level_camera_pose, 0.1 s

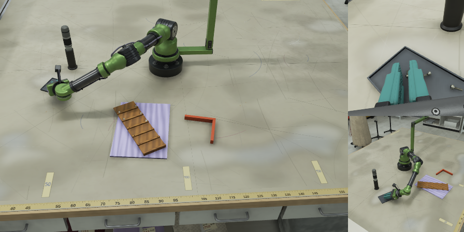R -523 1057 1330, -42 44 79, 88 0 47, 14. Camera 1079, 2 68 73, 100 -2 0
R369764583458544579588500547014

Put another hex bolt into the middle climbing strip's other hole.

R369765583458544579588500547017
